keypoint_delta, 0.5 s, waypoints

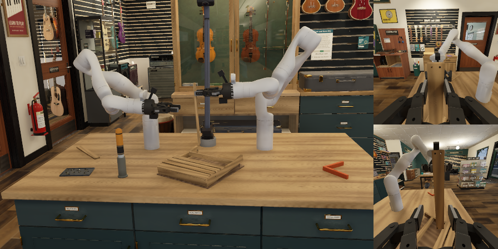R -68 316 1585, 99 6 -14, -15 3 -99, 49. L 52 243 1558, -99 4 13, 13 1 99, 31. Camera 633, -1 24 97, 100 4 0

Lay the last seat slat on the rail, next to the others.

R408514558490559501483577505 L447475499518586490516576509
